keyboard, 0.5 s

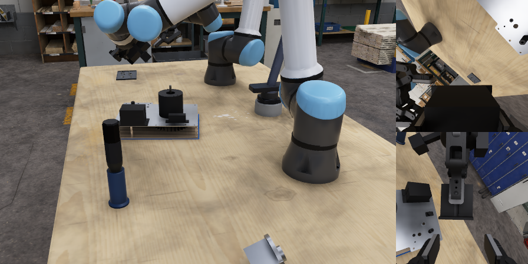R -164 229 1296, -68 55 -48, -72 -61 33, 60. L -208 248 1210, 5 46 89, -70 65 -29, 70. Camera 510, 0 41 91, 100 0 0

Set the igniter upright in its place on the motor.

R> a15 r8 w94 i15 e8 l14 L> d27 f47 w4 k22 e16 j8 x10
